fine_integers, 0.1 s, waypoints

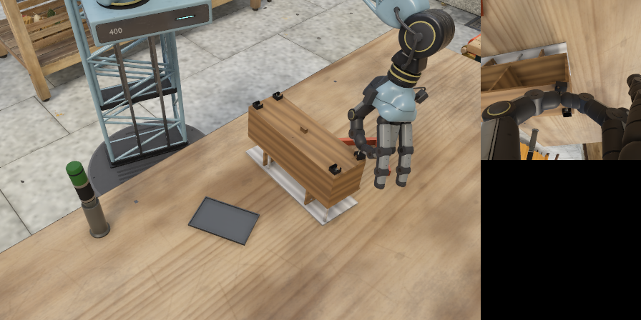R 812 348 948, 0 -29 -96, 100 -2 0, 0, tips 0 -12 158, 30 106 170, 0 9 161, -30 106 171. Base. Camera 1377 -184 1638, -65 28 -71, 39 92 0
81151,34753,94802,20791,20449,-3093,0,0,-1245,15837,3034,10650,17036,0,863,16065,-3034,10649,17051,0,0,0

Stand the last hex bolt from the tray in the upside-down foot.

81340,34575,94232,20789,20446,-3082,0,0,-968,15733,3034,10651,17058,0,375,15787,-3034,10641,17058,4,6,-2
